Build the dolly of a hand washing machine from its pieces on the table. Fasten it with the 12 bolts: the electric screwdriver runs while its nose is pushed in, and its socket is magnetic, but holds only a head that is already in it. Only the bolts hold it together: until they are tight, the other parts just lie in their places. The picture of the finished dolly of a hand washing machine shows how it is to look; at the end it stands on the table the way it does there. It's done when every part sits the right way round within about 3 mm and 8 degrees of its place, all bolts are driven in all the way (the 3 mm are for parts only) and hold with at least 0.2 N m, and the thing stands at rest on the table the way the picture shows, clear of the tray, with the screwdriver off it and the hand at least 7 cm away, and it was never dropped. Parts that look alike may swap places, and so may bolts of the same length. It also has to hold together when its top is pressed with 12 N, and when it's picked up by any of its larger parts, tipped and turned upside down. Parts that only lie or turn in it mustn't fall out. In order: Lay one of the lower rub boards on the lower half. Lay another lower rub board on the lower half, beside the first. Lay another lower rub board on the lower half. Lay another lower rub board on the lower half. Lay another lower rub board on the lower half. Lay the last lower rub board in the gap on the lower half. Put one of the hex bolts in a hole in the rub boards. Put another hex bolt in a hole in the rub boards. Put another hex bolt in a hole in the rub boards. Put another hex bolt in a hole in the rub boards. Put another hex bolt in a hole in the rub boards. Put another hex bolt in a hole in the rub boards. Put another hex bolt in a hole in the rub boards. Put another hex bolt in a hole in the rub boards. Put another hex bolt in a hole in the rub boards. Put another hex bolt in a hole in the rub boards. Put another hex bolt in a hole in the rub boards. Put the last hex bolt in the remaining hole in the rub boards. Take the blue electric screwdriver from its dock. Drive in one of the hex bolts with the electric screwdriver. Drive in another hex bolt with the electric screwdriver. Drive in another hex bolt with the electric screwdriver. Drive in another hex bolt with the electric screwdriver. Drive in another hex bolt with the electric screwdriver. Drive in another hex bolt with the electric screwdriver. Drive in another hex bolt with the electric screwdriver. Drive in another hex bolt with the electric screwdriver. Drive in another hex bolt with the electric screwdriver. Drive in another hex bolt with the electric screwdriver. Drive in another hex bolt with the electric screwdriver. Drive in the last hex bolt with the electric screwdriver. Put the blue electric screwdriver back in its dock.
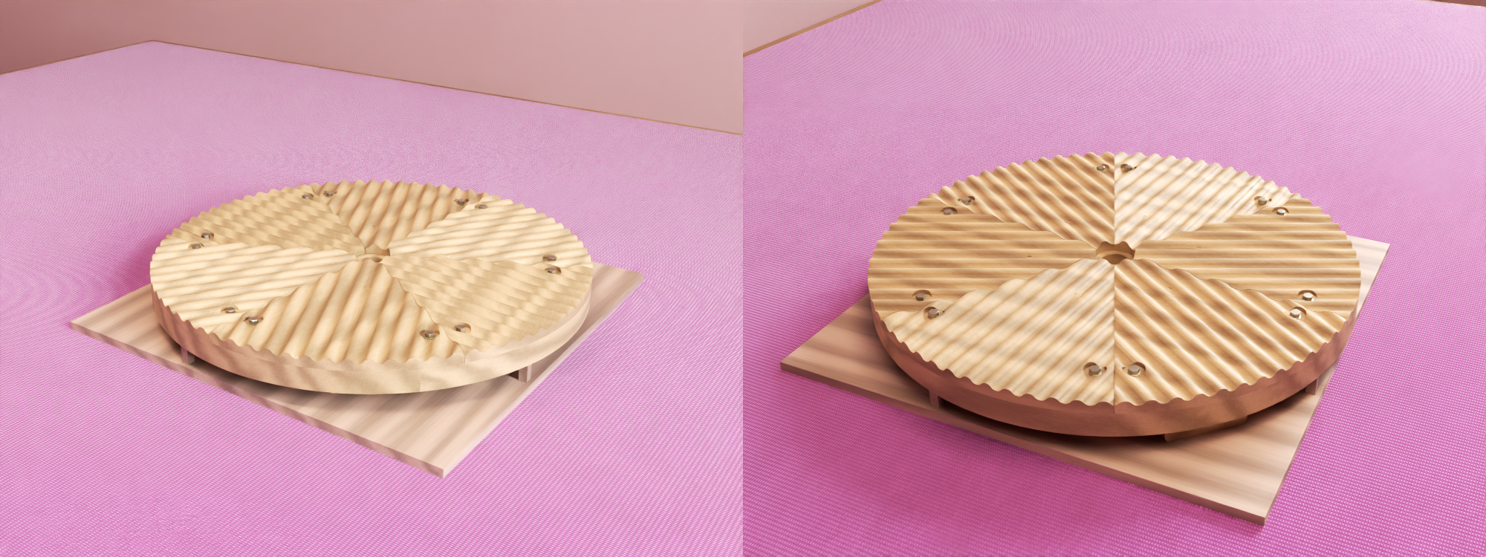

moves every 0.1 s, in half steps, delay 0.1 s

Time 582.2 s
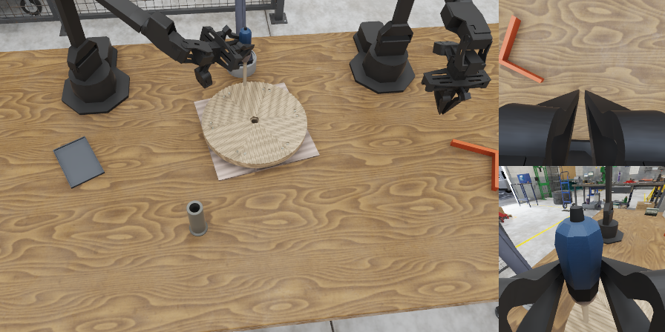C557 R501689468578527556557505418031 L626702421496599484401495490006

R461476500
hold
hold
hold
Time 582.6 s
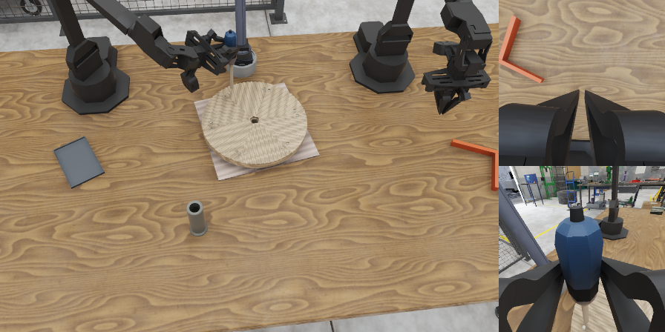C557 R495690468577527558559505419031 L626702421496599484401495490006

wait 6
R495470503
R495472503
R494478501498502491500
R494486501497502493500
R494494501
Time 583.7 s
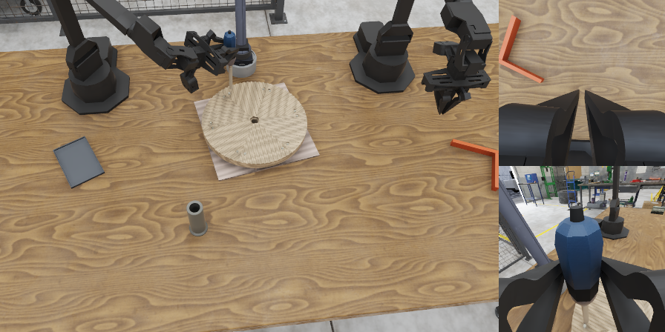C557 R495691468577527558559504420031 L626702421496599484401495490006

R494500501497502495500
R496504499
R498502498
R501498496501504496500
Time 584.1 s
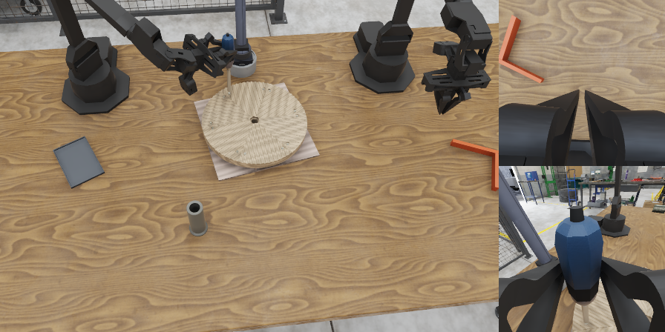C557 R494694468577528558560503420031 L626702421496599484401495490006

R503498495
R505496495
R505496495500502498500
R503496497
